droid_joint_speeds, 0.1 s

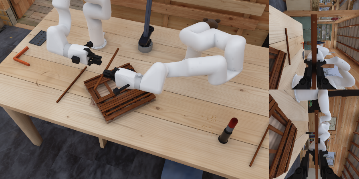R joints 4 2 -14 145 79 92 -58, 409 -147 224, 0 100 -9, 0 9 100, 24. L joints -50 73 86 128 52 19 -44, 488 -46 228, -1 -100 -2, -2 -2 100, 11. Camera 1209 348 1122, -59 -21 -78, -32 95 -1

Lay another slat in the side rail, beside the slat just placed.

[0.00, -0.43, 0.04, -0.06, -0.80, -0.84, 0.66, 0.67, 0.07, -0.89, 0.07, 0.06, -0.16, -0.14, 0.43, 1.00]
